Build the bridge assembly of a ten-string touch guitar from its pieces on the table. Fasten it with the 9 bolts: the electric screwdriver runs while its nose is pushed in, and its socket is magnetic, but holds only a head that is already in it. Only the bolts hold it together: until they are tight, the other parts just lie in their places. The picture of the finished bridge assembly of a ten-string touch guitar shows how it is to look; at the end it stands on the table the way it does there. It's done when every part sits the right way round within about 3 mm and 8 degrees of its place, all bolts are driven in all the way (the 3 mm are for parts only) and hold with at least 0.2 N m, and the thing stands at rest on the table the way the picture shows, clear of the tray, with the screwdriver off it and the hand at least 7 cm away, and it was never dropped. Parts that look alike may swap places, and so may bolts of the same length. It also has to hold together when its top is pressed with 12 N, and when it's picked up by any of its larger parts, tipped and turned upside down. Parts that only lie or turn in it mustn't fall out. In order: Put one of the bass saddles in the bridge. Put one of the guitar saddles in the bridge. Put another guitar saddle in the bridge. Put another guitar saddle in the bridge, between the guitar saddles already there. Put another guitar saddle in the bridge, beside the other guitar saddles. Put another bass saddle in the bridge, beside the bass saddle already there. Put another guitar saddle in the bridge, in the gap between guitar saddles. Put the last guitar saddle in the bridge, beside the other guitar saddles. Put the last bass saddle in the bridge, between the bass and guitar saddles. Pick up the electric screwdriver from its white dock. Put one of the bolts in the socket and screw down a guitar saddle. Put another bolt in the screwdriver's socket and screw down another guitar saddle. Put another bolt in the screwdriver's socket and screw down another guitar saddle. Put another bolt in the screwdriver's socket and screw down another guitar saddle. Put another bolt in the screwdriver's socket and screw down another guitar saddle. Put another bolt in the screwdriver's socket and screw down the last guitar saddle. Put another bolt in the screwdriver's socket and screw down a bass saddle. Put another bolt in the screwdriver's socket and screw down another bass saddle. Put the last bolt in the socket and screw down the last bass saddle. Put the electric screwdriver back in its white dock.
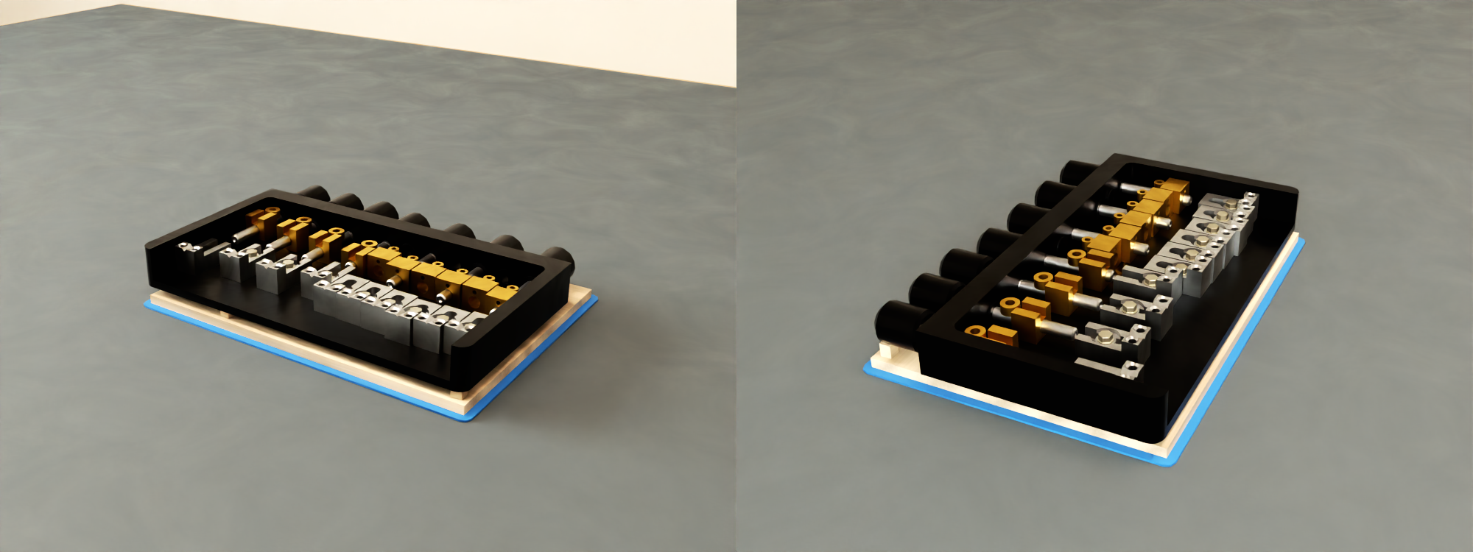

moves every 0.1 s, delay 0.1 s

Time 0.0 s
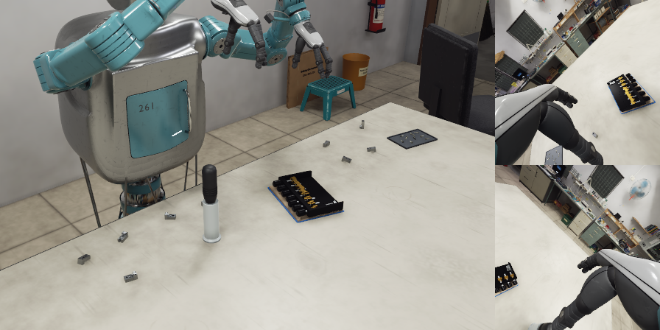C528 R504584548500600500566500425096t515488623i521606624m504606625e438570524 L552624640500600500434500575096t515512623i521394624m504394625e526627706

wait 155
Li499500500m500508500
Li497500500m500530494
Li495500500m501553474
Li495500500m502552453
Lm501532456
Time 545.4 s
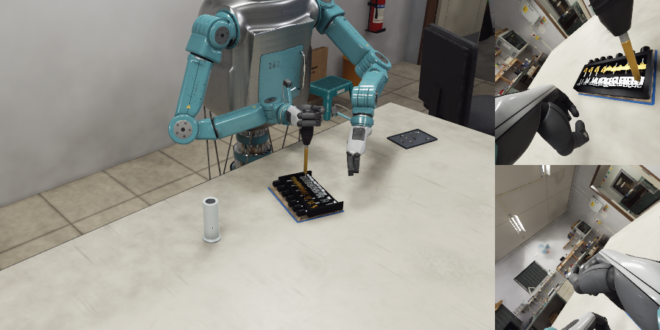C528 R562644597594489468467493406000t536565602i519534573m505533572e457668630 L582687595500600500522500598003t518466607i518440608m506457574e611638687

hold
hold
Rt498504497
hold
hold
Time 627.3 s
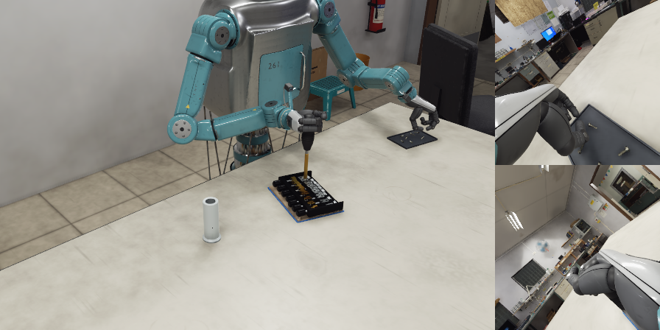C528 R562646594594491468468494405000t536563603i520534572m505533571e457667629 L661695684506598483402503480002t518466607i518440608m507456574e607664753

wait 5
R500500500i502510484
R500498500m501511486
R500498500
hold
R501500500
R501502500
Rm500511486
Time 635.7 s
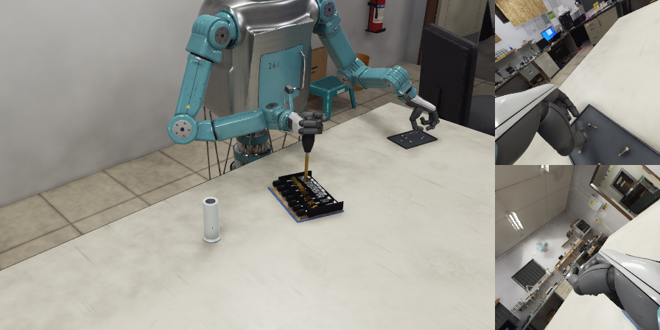C528 R563648594594491468468494406000t536563603i519534573m505533571e457668630 L661695684506598483402503480002t518466607i518440608m507456574e607664753

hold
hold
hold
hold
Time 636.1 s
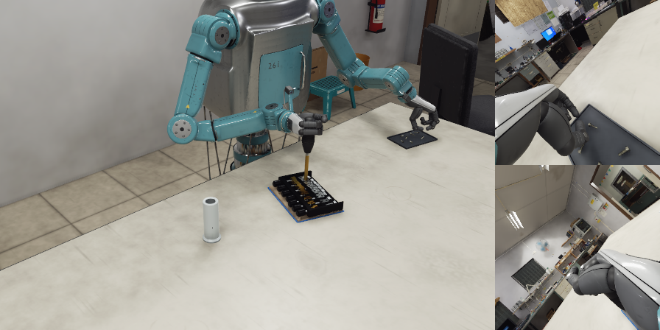C528 R563649594595491469468494405000t536563603i519534572m505533571e457668630 L661695684506598483402503480002t518466607i518440608m507456574e607664753

Rt498503499
Rt497503498
Rt497504498
hold
Rt498502499
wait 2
R500502500
R499498500
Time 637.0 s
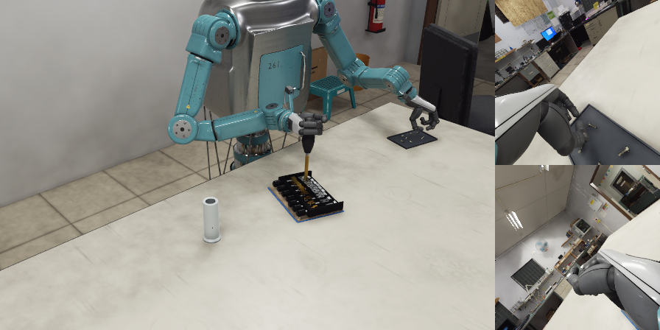C528 R563649594594491468468494405000t536563602i519534572m505533571e457668630 L661695684506598483402503480002t518466607i518440608m507456574e607665753

R499496500
hold
hold
Ri503510485
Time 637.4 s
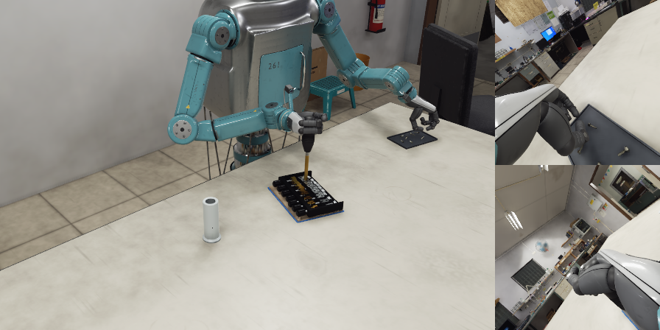C528 R563648594594491468468495405000t536563602i519534572m505533571e457668630 L661695684506598483402503480002t518466607i518440608m507456574e607665753

hold
hold
hold
hold
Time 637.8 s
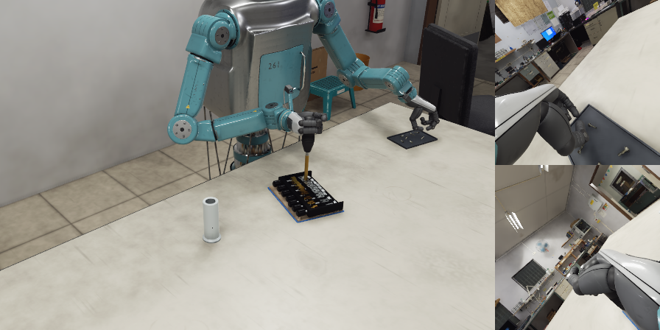C528 R563648594594490468468494405000t536563602i520534573m505533571e457668630 L661695684506598483402503480002t518466607i518440608m507456574e607664753

hold
hold
hold
Rm501511486
hold
hold
Ri502510484
hold
hold
hold
hold
hold
Rm500511486
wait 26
L499500500
L494501495500500501500
L487502488500500502500e500502490
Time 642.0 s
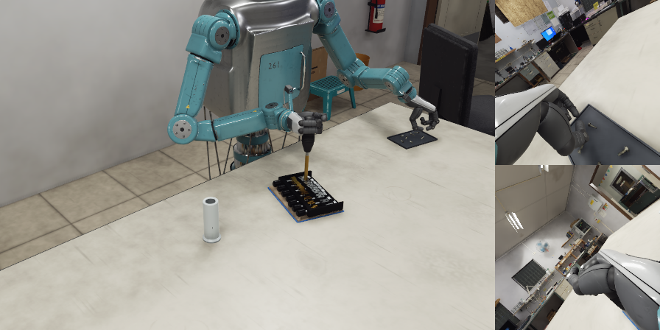C528 R563648594594490468468494405000t536563602i519534573m505533571e457668630 L661695683506598483402503480002t518466607i518440608m507456574e607665753

L480503482500500504500
L474504478499500506500
L475505479499500506500
L481506484499500504500
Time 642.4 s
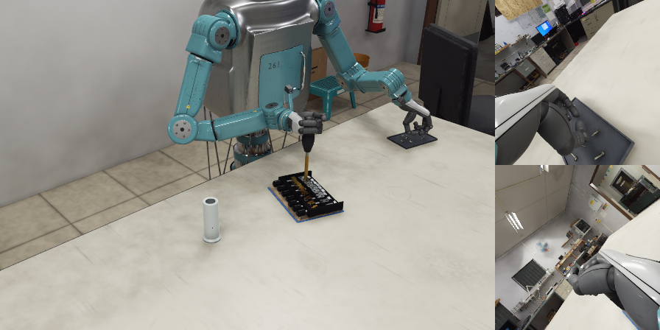C528 R563648594594490468468494406000t536563602i519534573m505533571e457668630 L651697675500598482402496480002t518466607i518440608m507456574e606667747

L489507491499500502500
L495507497
L499506500500500501500
Ri503510484 L500506501
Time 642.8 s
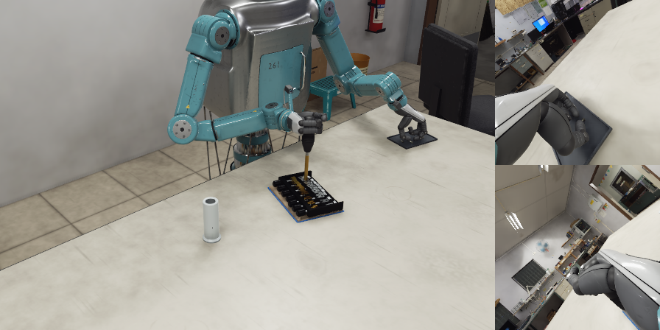C528 R563648594594490468468494405000t536563602i519534573m505533571e457668630 L647700672497598481402493480002t518466607i518440608m507456574e603668743

L500505501
L500504500
L501503500500499498500
L503503501501499495500i500499501
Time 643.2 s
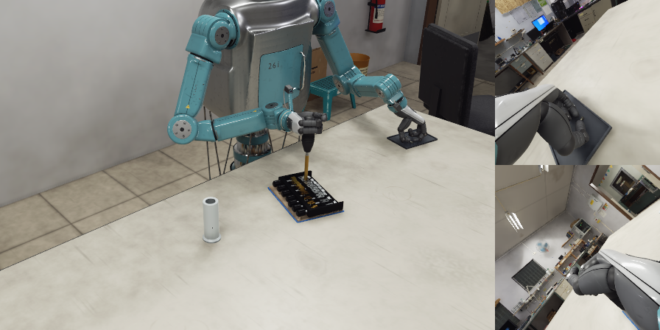C528 R563648594594490468468494405000t536563602i520534573m505533571e457668630 L647701672497598481402493480002t518466607i518441607m507456574e602669744

L504503501502499494500
L504502502502499493500i500500501
L504503502t499499499i500502499
L505500502t500496498i501505498m500500498
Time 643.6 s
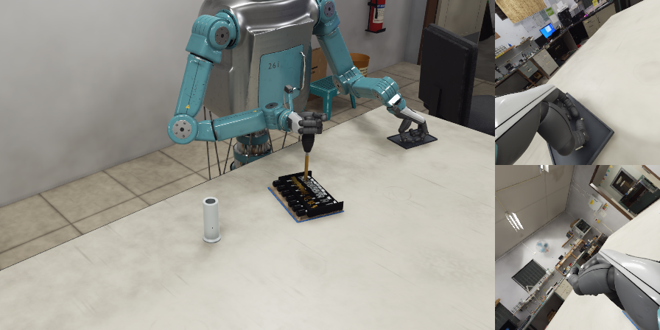C528 R563648594594490468468494405000t536563602i520534573m505533571e457668630 L649701672506598483402502478002t518465606i518440608m506456574e602669744

Ri502510484 L505501502501500499500t500493497i501507497m500500497
L503505501m500500497
Rm500511487 Lt500496499m500500497
Lt499505504i499495503m500500502
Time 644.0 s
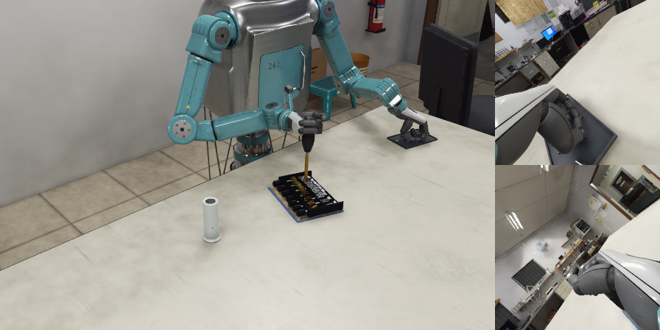C528 R563648594594490468468494405000t536563602i519534573m505533571e457668630 L651702673507598484402503479000t518460603i519446605m507456571e602669744

L500504500t499506504i499497503m500500504
Lt500503502i500500501m500500503
Lt500499500i500503499m500500498
Lt500497499i501506498
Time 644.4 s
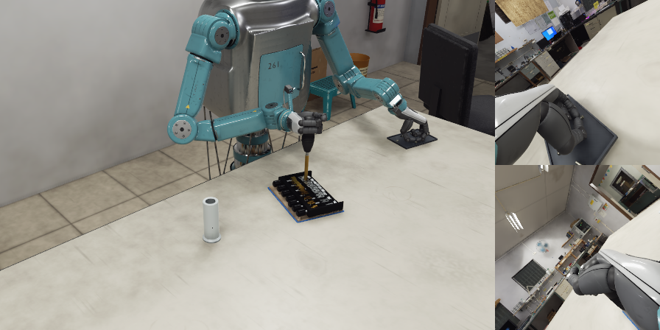C528 R563648594594490468468494405000t536563602i519534573m505533572e457668630 L651702673507598484402504478000t518461604i519445606m507456574e602669744

Lt500496499i501506498m500500497
Lt501496499m500500497
Rm501511486 Li501505498m500500497
L499502501t501495499m500500497
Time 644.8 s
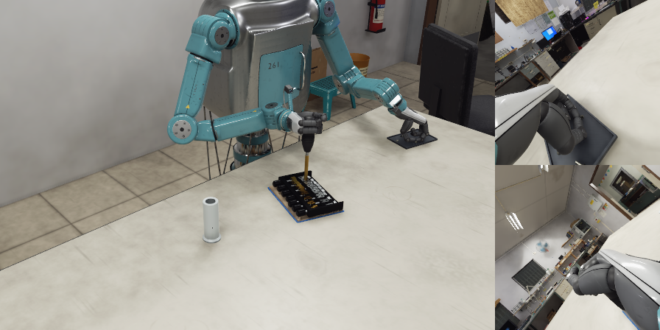C528 R563648594594490468468494405000t536563602i519534573m505533572e457668630 L651702673507598484402504478000t518460604i519447606m507456569e602669744

L499500501m500500497
L499497501m500500497
L499494501m500500497e504498501
Rm500511486 L500491501t500494497i501506497m500500497
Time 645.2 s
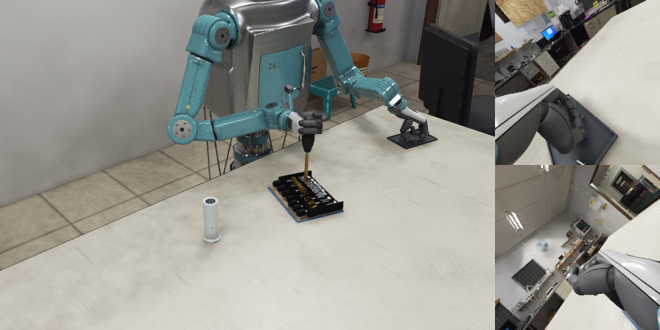C528 R563648594594490468468494405000t536563602i519534573m506533572e457668630 L651701673507598484402503479000t518460605i519447607m507456566e602669744

L500489500m500499498
L500492500
Lm500499499
L500499500
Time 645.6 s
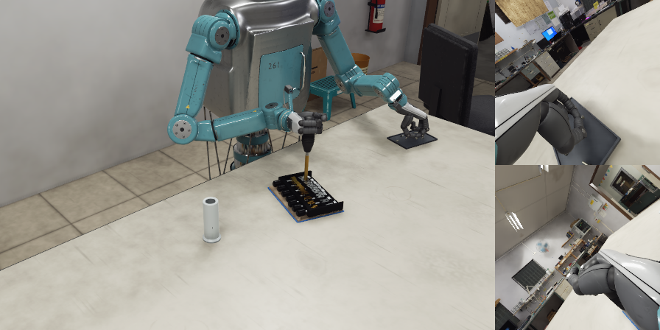C528 R563648594594490468468494405000t536563602i519534573m505533572e457668630 L651698673507598484402503479000t518460605i519447607m507455563e604668744

hold
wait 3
L500500500499500500500t501494497
R500498500 L498495498496502500500
R499496500e500498496 L495488497493505500500
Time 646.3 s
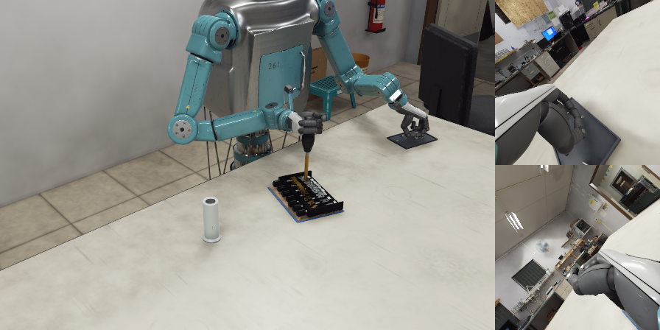C528 R563648594594490468468494405000t536563602i519534573m505533572e457668630 L651697673507598483402503479000t518460605i519447607m507455563e604668744

R499491500 L491481494490509499500
R500487500 L488478492487511500500
R503482501502500500500 L487479490485511501500
R506478501503499499500 L486481488485511501500
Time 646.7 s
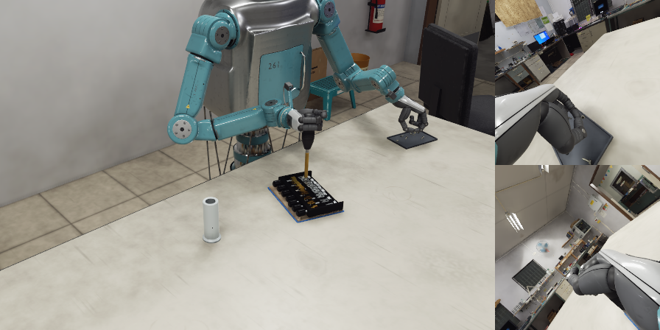C528 R562644594594490468468494405000t536563602i519534573m505533572e457667629 L647690670504595469401501490000t518460605i519447607m507455563e603668749

R510476502504497498500e515500492 L484484486485512502500e498497516
R513476503505496497500 L482486485485512503500
R517477505506496497500 L482488484485512503500
R519478507507496496500 L481492484485512504500
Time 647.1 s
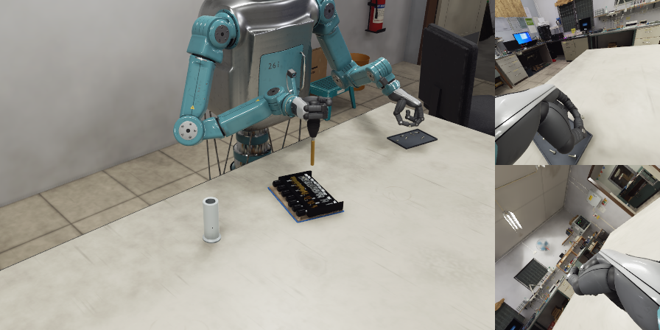C528 R566635594595488471471501404000t536563602i519534573m505533572e463668626 L640683663495586449400498507000t518460605i519447607m507455563e602667756

R522480508507496496500e532503498 L481494483486512505500
R525482509506496496500m500511485 L481496482486512506500
R526485510506496496500e534501501 L480498481486512506500
R527488510507496496500 L480500482486511507500
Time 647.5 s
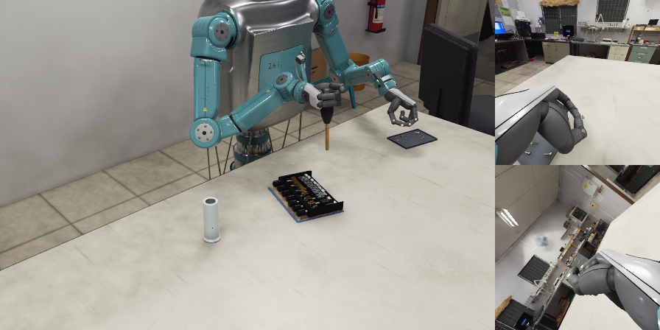C528 R576626598596485475477512403000t536563602i519534573m505533572e476669626 L631679655479573435403495525000t518460605i519447607m507455563e600667760

R527490510507496496500 L480500482487511508500
R528492510506496496500e530498504 L481501482488512508500
R529494510506496496500 L481500481488512508500
R530496510507496496500 L480499481488512509500
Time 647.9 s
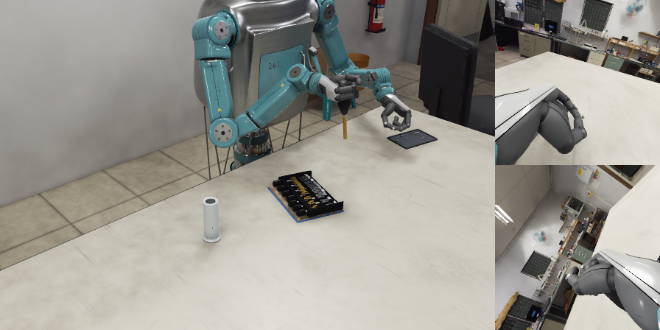C528 R588622602596480479484522404000t536563602i519534573m505533571e490670628 L622679647460556428410491542000t518460605i519447607m507455563e600666760

R530497510507496497500e526496508 L480498481488512510500
R530499509507496497500 L481497482489512510500
R530500509506496496500 L484493484491510509500
R529501509506496496500e521496507 L487489485493507507500
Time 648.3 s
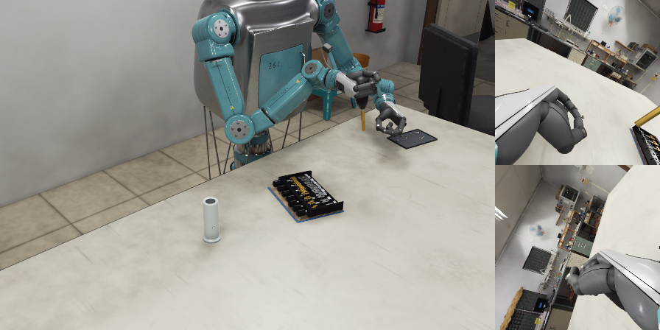C528 R601621606595476482491532406000t536563602i519534573m505533571e502668632 L613677638441537428420488559000t518460605i519447607m507455563e605664758

R523501508505497497500 L492488489496504504500e510497491
R516501506504497498500 L495489494
R509500504m501511486 L498493498
R503500502
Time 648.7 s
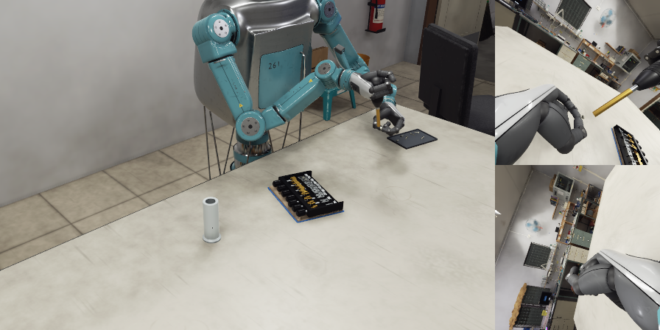C528 R611621610595472485497539408000t536563602i519534573m505533571e509666635 L609672634434528430426486565000t518460605i519447607m507455563e609663754

R500500501501500501500
hold
Lt501494496
hold
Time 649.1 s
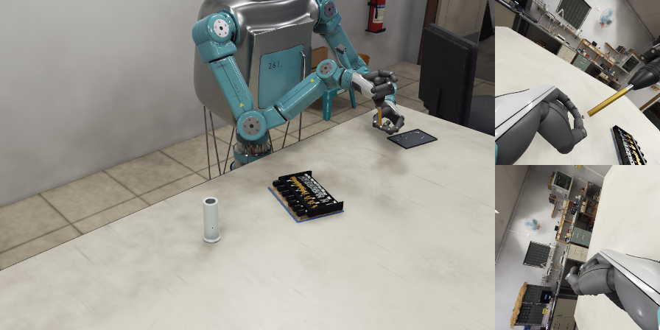C528 R612621610595472485498540408000t536563602i519534573m506533571e509666635 L608672634434528430425486565000t518460605i519447607m507455563e609663754

hold
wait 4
L499498500499501501500
L497495500496501502500
L497494499493502502500
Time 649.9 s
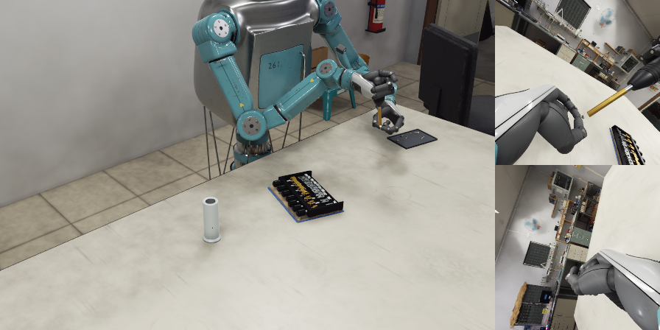C528 R611621610595472485498540408000t536563602i519534573m506533571e509666635 L608671634433527431426487566000t518460605i519447607m507455563e610662754

L497496499491502502500
Rm500511486 L499498499491502502500
L500499499493501502500
L501499499495500501500
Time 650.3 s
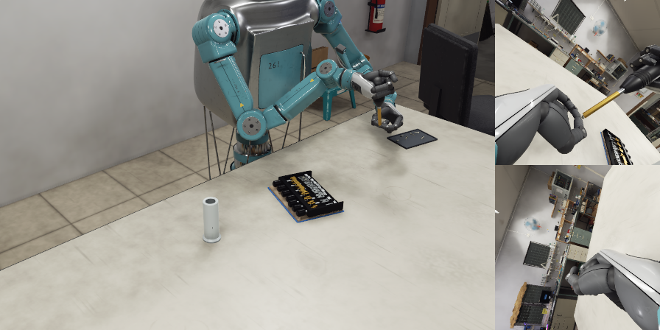C528 R611621610595472485498540408000t536563602i519534573m506533571e509666635 L607669633431516430428493569000t518460605i519447607m507455563e613660755

Ri503510484 L500499499i501505497
hold
hold
L500499499
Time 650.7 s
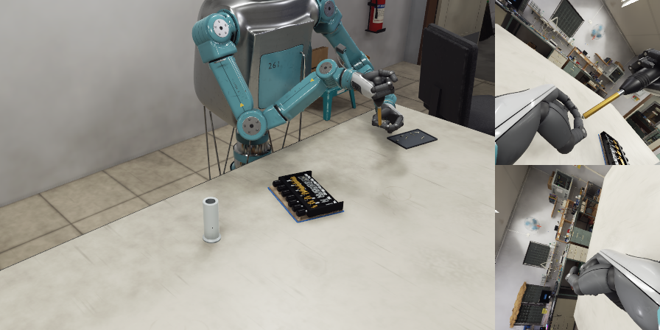C528 R612621610595472485498540408000t536563602i520534573m506533571e509666635 L607669633431514429428494569000t518460605i520447607m507455563e613659755

L499499499
L499500498
hold
Ri502510484 L500500498
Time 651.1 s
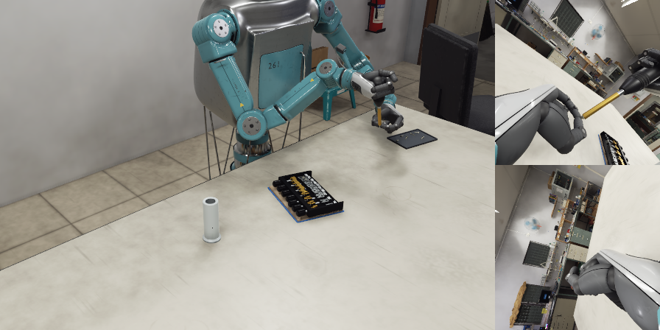C528 R611621610595472486498540408000t536563602i520534573m506533571e509666635 L607669632431514429428494569000t518460605i520447607m507455563e613660755

L500500499
L500500500502500500500e504497500
L499499501506500499500
L499498502509499498500
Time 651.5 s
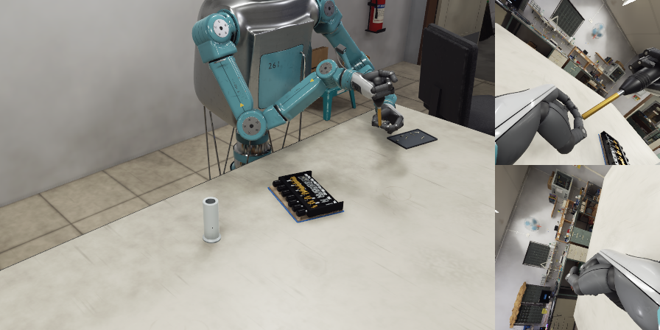C528 R612622610595472485498540408000t536563602i520534573m505533571e509666635 L607669632431515430428493569000t518460605i520447607m507455563e614659754

L500498502511498497500
L501499501510496497500
L500499500504493497500
L500500501499491496500
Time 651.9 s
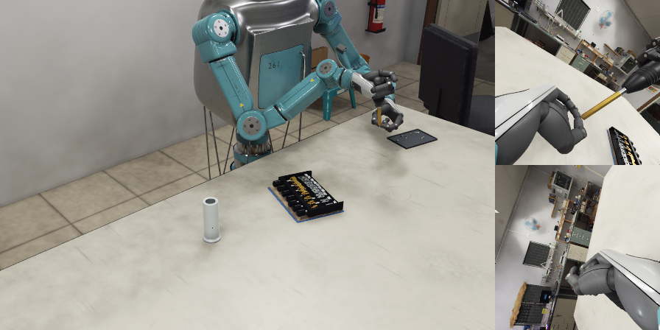C528 R612621610595472485498540409000t536563602i520534572m506533571e509666635 L607669632435528429425487565000t518460605i520447607m507455563e611662754

R500499500500500500500 L499500501497491495500
L499500501497491495500
L499500501498490495500
L499500501498491496500
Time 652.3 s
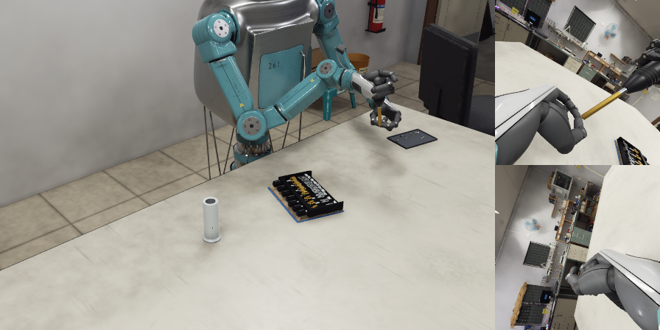C528 R612621610595472485498540409000t536563602i520534573m505533571e509666635 L608669633447529420416494554000t518460605i520447607m507455563e599668754

hold
hold
hold
hold
hold
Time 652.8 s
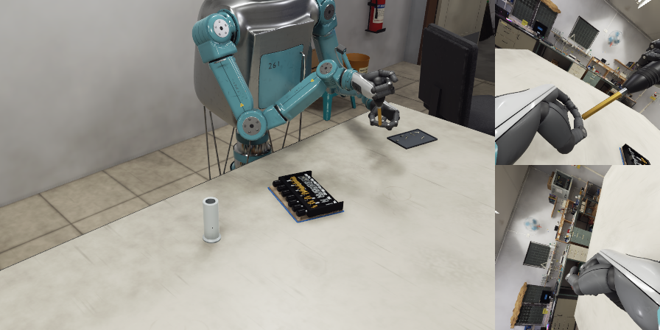C528 R612621610595471485498540409000t536563602i520534573m505533571e509666636 L608669632453529417413497549000t518460605i520447607m507455563e591672753

hold
L500500500500500499500
L500500499500499499500t501495497i501504498
Lt500498499i500501499
Lt500501500i500499500
L500500500t500502500
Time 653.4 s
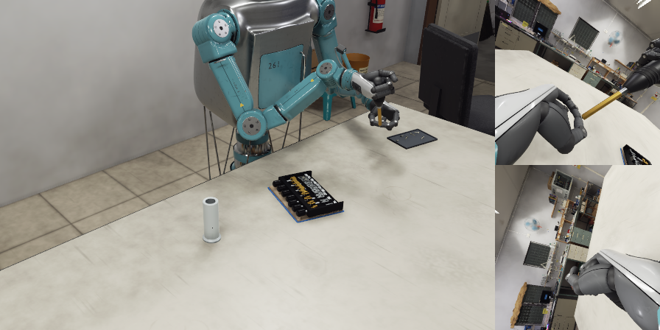C528 R612621610595471485498540409000t536563602i520534573m505533571e509666635 L608669632453530417412498548000t518460605i520447607m507455563e591672752

Lt500503500i500498500
R500500500 Lt500503500i500497500
Lt500503500i499495500m500501502
Lt500503501m500501506
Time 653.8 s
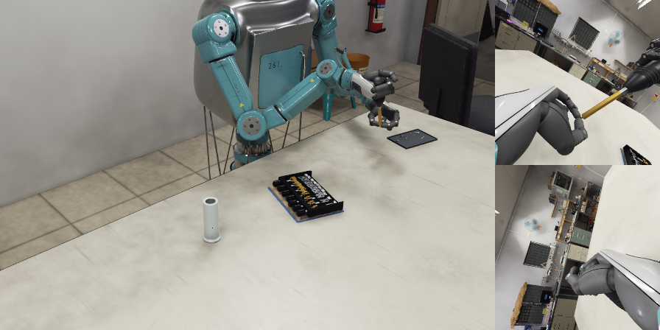C528 R612621610595471485498540408000t536563602i520534573m505533571e509666635 L608669632453530417412498548000t518462605i520445607m507455563e590672752

Li499497501m500500507
Lt499502501i499498501m500500506
Lm499500506
hold
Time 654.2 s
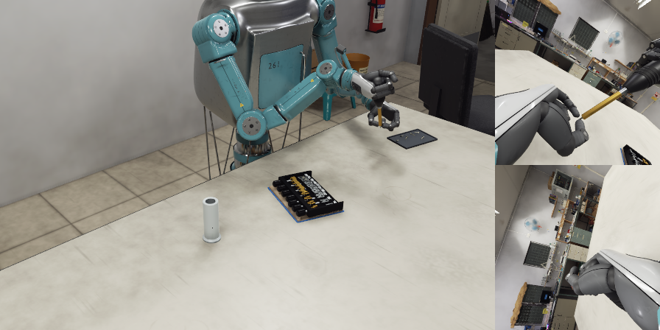C528 R612621610595471485498540408000t536563602i520534573m505533571e509666635 L608669632453530417412498548002t518465606i519441608m507456569e590672752

L500501501
L501504502m500500502
L502506503
Rm500511485 L502506503
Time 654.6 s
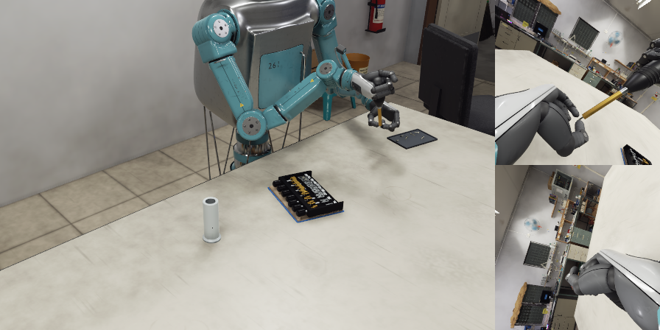C528 R612621610595471485498540408000t536563602i520534573m505533571e509666635 L608670633453530417412498548003t517466606i518440608m506456573e591672753

L501506503
L500504502
L500502501
hold
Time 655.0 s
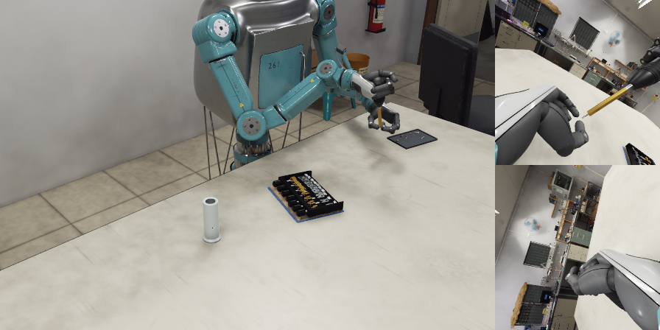C528 R612621610595471485498540408000t536563602i519534572m505533571e509666635 L608672634453529417412498548003t517466606i518440608m506456574e591671754

hold
hold
hold
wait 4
Rm500511486
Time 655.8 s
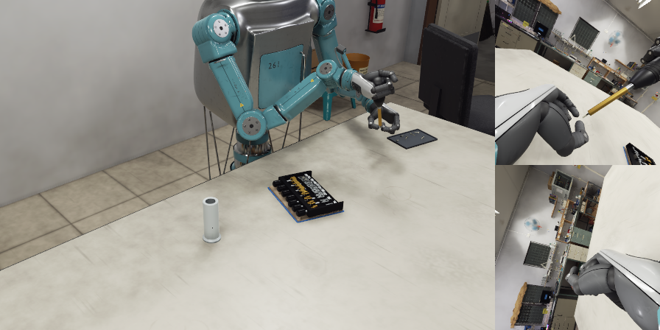C528 R612621610595471485498540408000t536563602i519534572m505533571e509666635 L609672634453530417412498548003t517466606i518440608m506456574e591671754

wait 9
Rm501511486
hold
hold
hold
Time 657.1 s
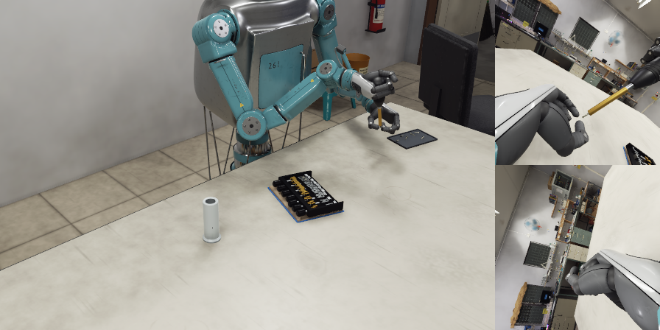C528 R612621610595471485498540408000t536563602i519534572m506533571e509666635 L609672634453530417412498548003t517466606i518440608m506456574e591671754

hold
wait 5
Rm500511486
hold
hold
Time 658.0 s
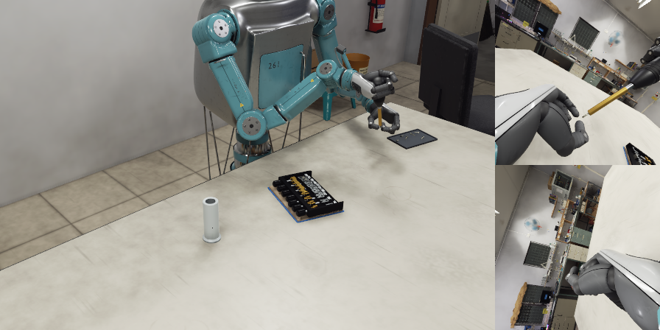C528 R612621610595471485498540408000t536563602i519534572m506533571e509666635 L609672634453530417412498548003t517466606i518440608m506456574e591671754

hold
hold
hold
hold
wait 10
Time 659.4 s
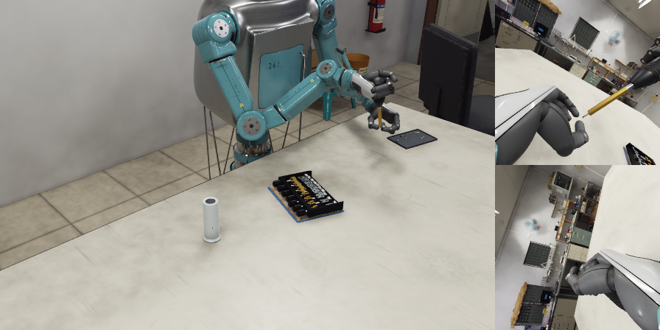C528 R612621610595471485498540408000t536563602i519534572m505533571e509666635 L609672634453530417412498548003t517466606i518440608m506456574e591671754

hold
hold
hold
hold
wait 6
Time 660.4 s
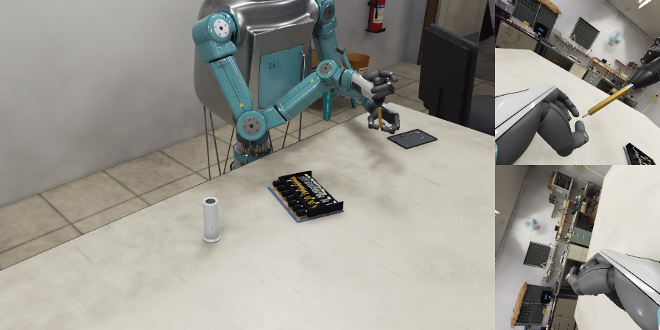C528 R612621610595471485498540408000t536563602i519534572m505533571e509666635 L609672634453530417412498548003t517466606i518440608m506456574e591671754

hold
hold
hold
hold
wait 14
